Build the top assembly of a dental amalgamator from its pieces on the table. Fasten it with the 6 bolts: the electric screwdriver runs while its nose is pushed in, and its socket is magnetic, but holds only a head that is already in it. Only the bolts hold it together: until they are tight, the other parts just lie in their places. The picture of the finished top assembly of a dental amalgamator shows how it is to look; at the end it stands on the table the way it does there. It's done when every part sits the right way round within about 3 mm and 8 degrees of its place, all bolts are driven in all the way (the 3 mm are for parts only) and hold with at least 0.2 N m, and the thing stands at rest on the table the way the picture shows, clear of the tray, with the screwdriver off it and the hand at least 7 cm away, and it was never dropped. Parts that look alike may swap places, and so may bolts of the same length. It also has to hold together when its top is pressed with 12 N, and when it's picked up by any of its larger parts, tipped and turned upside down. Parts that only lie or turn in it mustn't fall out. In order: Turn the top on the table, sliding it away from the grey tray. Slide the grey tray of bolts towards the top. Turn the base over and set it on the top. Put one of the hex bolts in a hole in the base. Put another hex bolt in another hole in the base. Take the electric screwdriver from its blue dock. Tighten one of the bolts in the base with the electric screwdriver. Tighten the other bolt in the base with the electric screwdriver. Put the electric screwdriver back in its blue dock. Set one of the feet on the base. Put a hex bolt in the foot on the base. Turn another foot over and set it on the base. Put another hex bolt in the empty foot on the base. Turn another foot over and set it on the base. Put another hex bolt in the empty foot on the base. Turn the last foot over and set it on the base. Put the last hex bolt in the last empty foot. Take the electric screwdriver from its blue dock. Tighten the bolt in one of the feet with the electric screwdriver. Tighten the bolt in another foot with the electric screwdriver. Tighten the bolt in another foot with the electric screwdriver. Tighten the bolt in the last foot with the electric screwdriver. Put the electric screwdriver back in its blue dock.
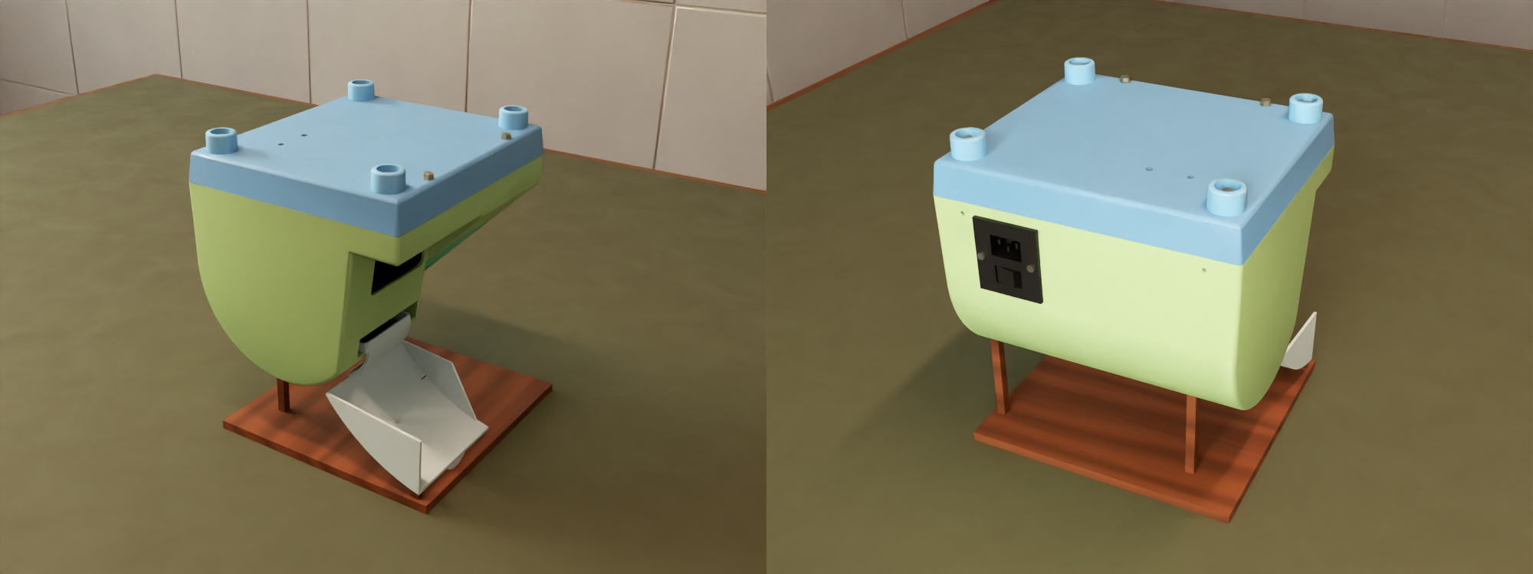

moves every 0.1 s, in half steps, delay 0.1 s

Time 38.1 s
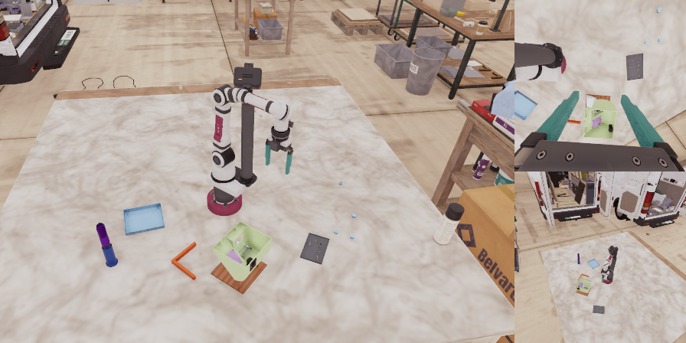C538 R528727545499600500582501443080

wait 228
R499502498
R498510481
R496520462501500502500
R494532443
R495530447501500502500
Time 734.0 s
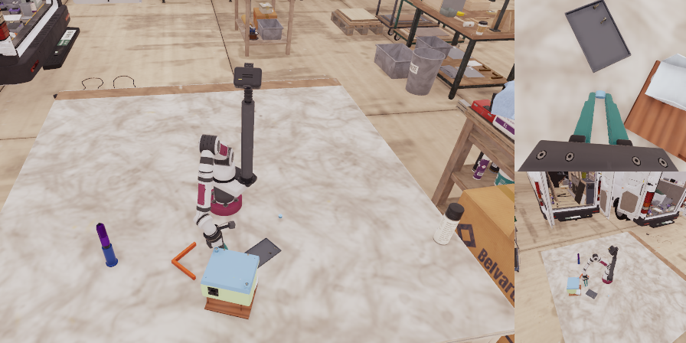C538 R483815504539592505518497402018

R499506487504526485500
R499508487503522488500
R497508488500518491500
R497510493500512496500
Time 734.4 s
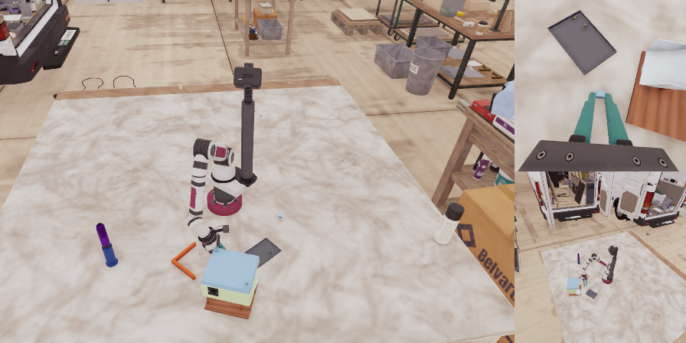C538 R483816502550587499498500400018

R498512496501506497500
R499512498
R500508500500502500500
R500502500500502500514
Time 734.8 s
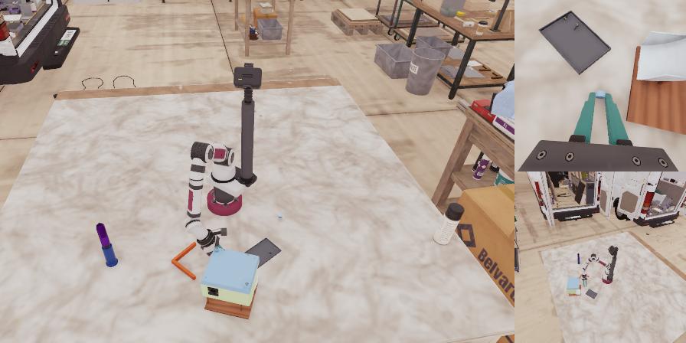C538 R483818500552585497492501400018

R500500500500500500511
hold
hold
hold
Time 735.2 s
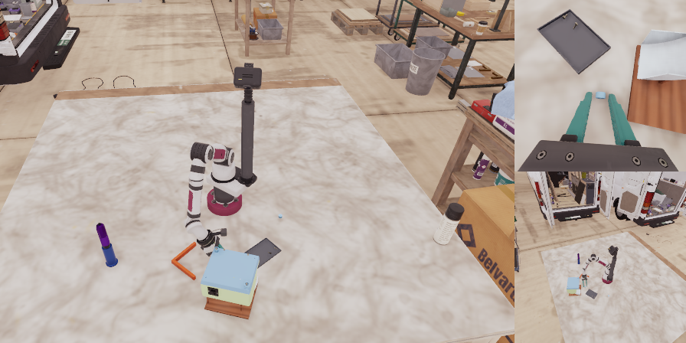C538 R483819500552585496492501400030

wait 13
R502498499501500506500
R502496499502500514500
R500496500504500522500
R500496500503500530500
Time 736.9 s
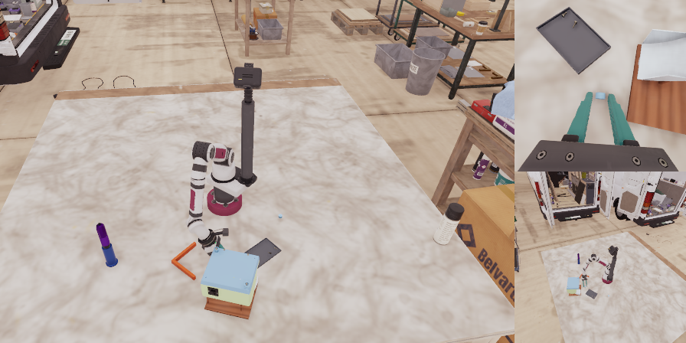C538 R483818500548588497492501400029

R501496502501500530500
R503496501503500530500
R502496499504500527500
R499498498501500526500
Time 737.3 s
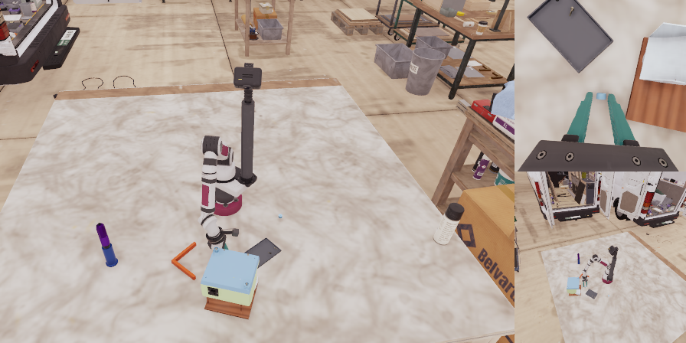C538 R483818501528596499492501400029

R500498500501500526500
R502498499503500525500
R502498499503500525500
R501498502503500525500
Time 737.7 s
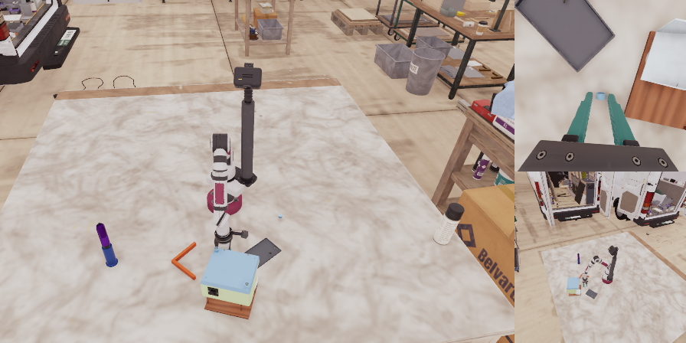C538 R483817500508600500492501400029

R501498502503500530500
R500500500504500533500
R500500500503500536500
R502500499501500537500
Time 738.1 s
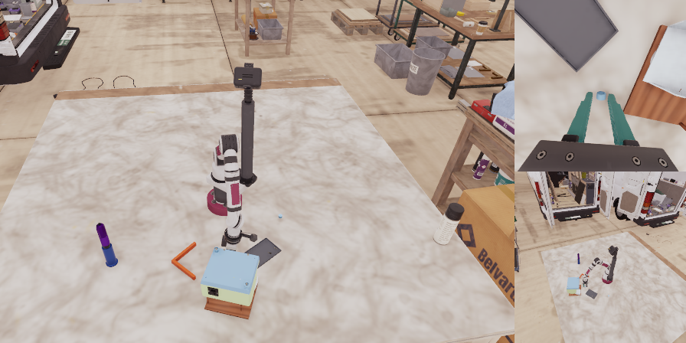C538 R483817501487599503492502400029

R501500497501500535500
R499500498502500532500
R500500500501500526500
R502500499502500519500
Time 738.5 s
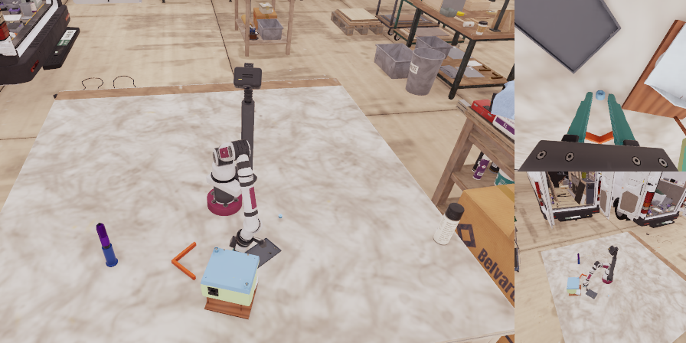C538 R483817500461592504492501400029

R500500500502500514500
R499500498501500513500
R499500498500500509500
hold
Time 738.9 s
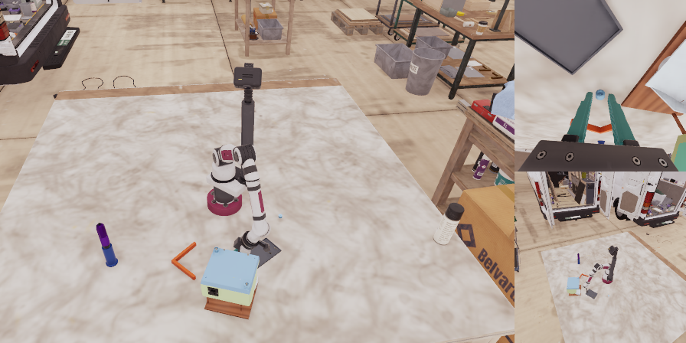C538 R483817500450587505491501400029

hold
hold
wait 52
R501504502
R503508501
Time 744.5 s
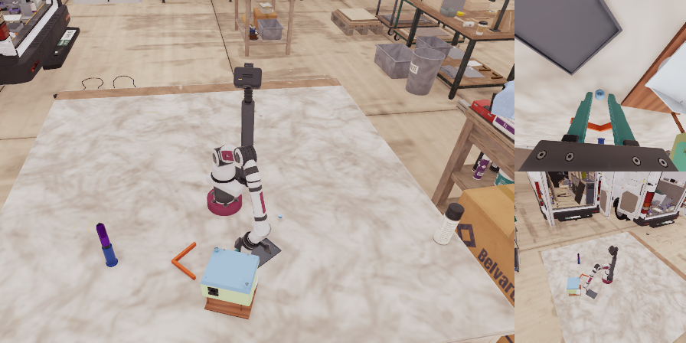C538 R483817500449586505492501400029

R503510501
R501508502
R501506502
hold
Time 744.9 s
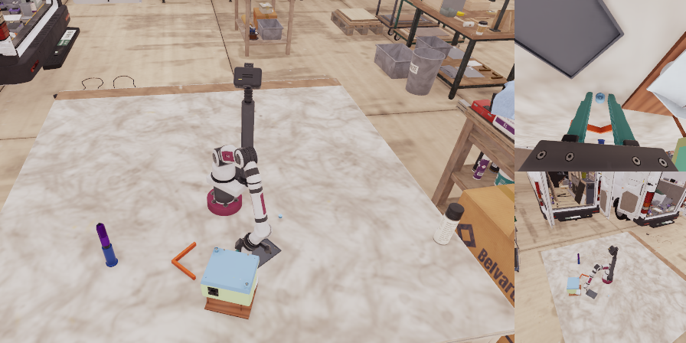C538 R483819500449586505492501400029

hold
R500500500500500500481
hold
hold
hold
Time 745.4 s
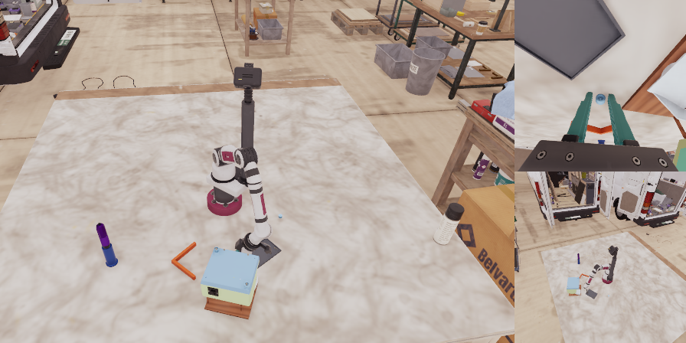C538 R483819500449586505492501400025

hold
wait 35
R500492500501500497500
R502476504503500497500
R501462511507502492500
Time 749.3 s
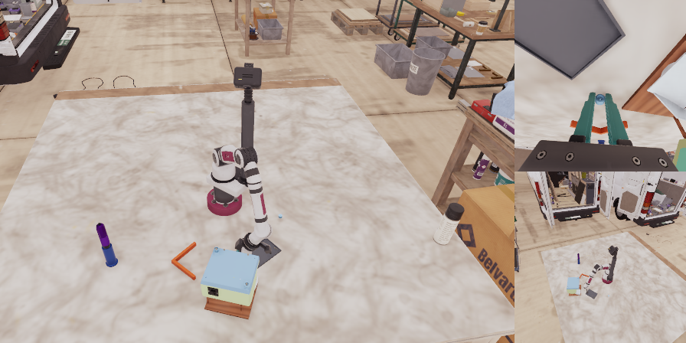C538 R483818500449586505492501400018

R500460520514504483500
R502464523516504473500
R502470523516504468500
R505474520515504467500
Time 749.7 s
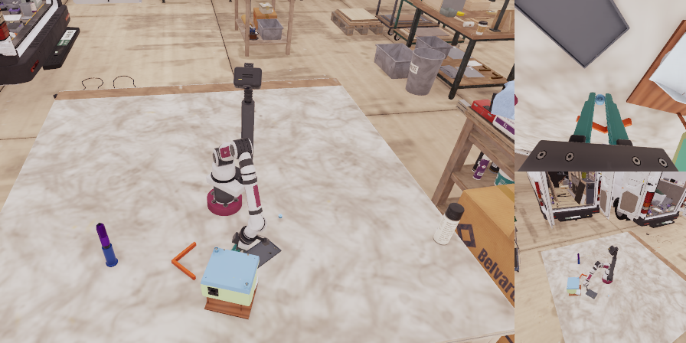C538 R484810504461591513491510401018

R508474516513504466500
R506470513510506465500
R503464512507508464500
R501462511508510465500
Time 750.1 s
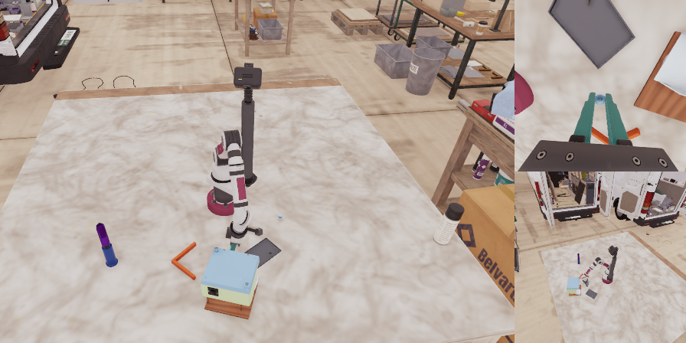C538 R485804508486597522491521403018

R501460511511512466500
R504460505509514467500
R508464498506514466500
R508466490502514466500
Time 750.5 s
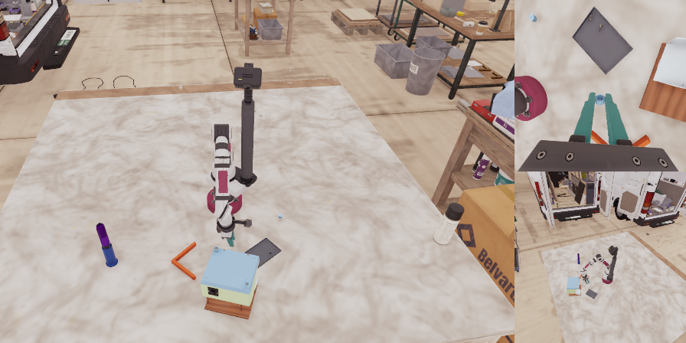C538 R486795510514595527489529405018

R510462478496514467500
R506452464489516472500
R499438450484520483500
R490428439479524498500
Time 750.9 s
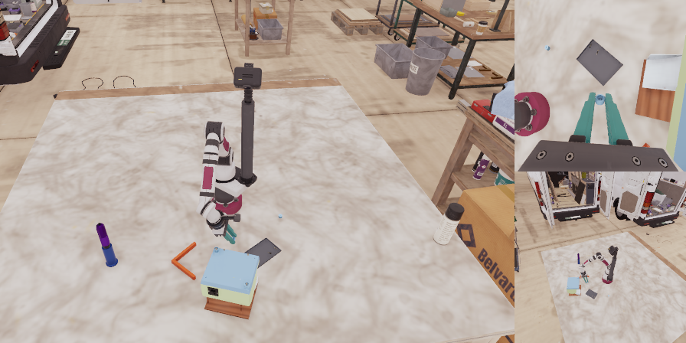C538 R488786505538590522486529405018

R482424436482524513500
R479428435486524517500
R480432428486524513500
R483440420487522501500
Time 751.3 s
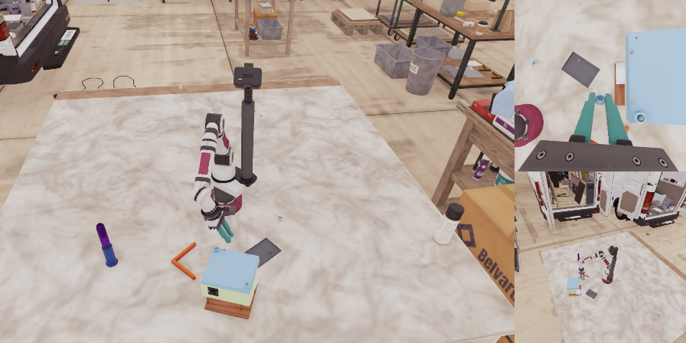C538 R484771491536593503468516407018

R485456410490516487500
R487472409490508474500
R488486415489500467500
R485498425486498465500
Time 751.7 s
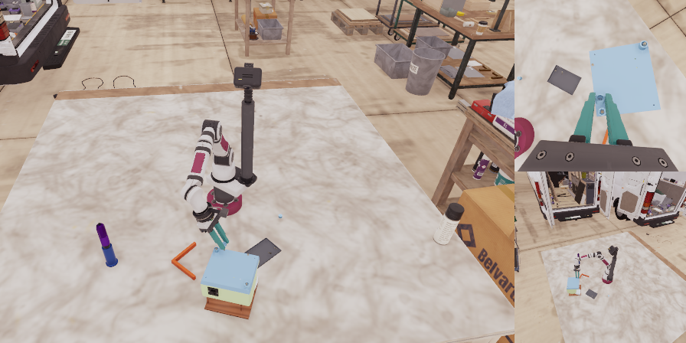C538 R481760473543590493459513410018

R481504434484496465500
R477506445482496466500
R473508451481496467500
R469508457478496471500
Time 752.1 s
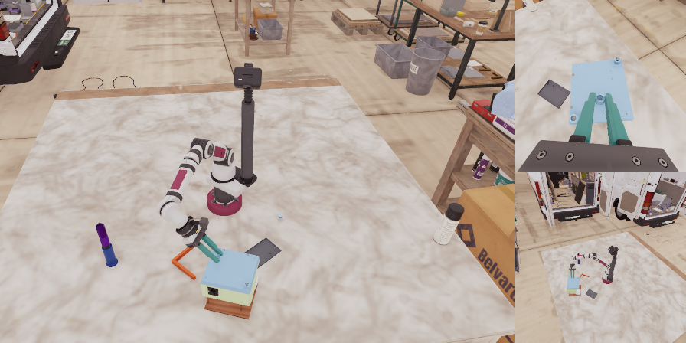C538 R477760459564575487465513407018

R470508463477496473500
R474510472480498476500
R477514478483500482500
R479516483487500486500
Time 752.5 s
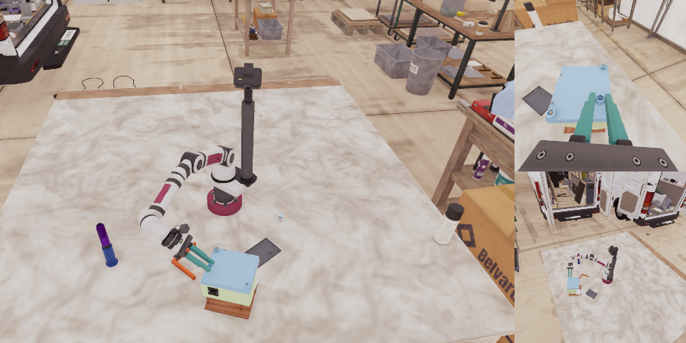C538 R471761451578558479470505405018

R487518491491500491500
R494516496
hold
R499504498500500500500
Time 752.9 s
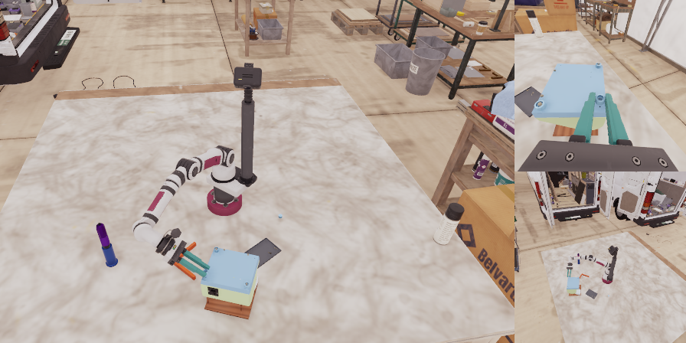C538 R468764449582551475470501404018

hold
R500500500
hold
hold
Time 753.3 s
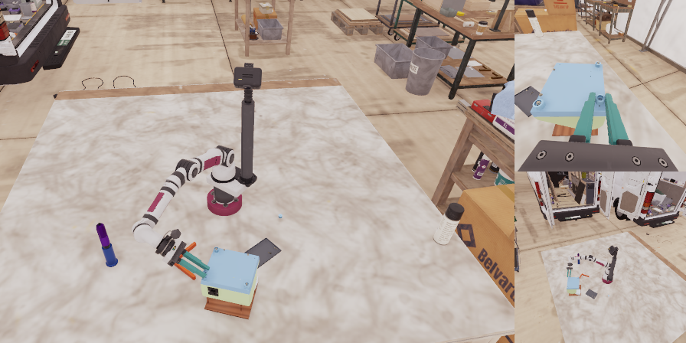C538 R468765449583551475470501404018

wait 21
R500506500
R500514500
R498518501
R498516501
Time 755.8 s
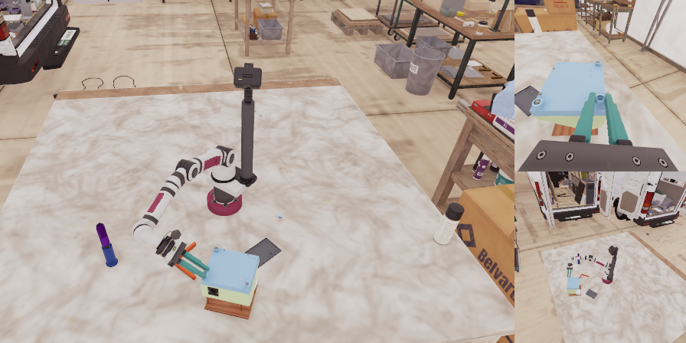C538 R468766449583551475470501404018

R499512498
R499508498
R500506500
R500504500
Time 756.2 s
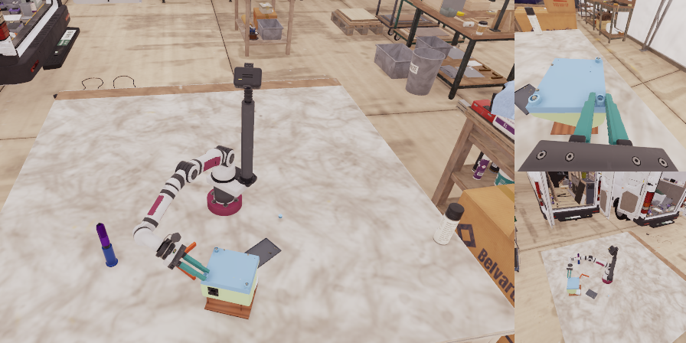C538 R467769449583551475471501404018

hold
R500502500500500500515
R500500500500500500507
hold
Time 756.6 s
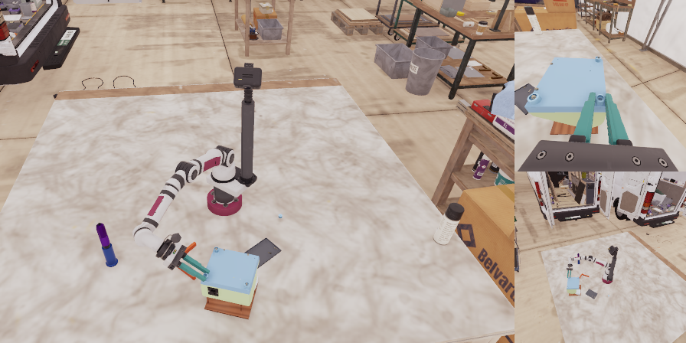C538 R467770449583551475470501404018

hold
hold
hold
hold
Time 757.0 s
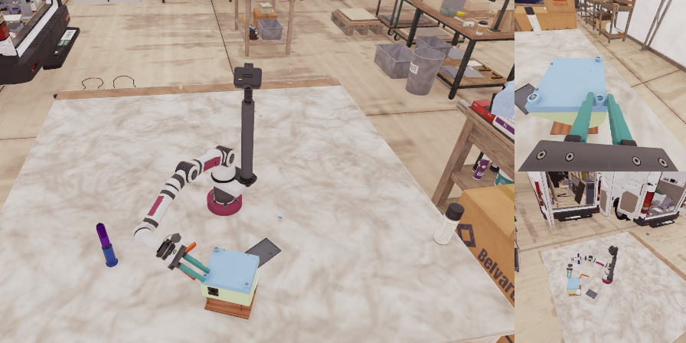C538 R467769449583551475470501404025

hold
hold
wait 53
R500494500
R500476500
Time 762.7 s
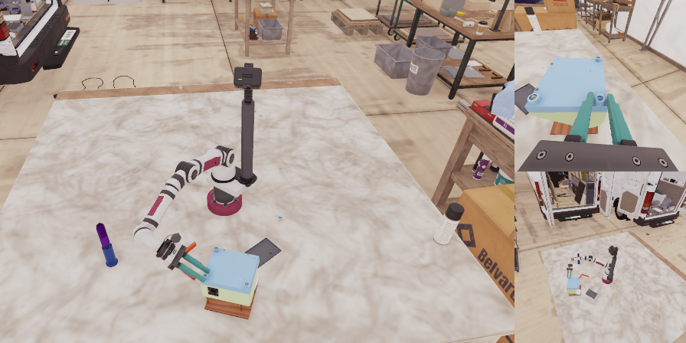C538 R467769449583551475470501404025

R507464501503502505500
R520466506505508515500
R532476512509512524500
R539486522509516529500
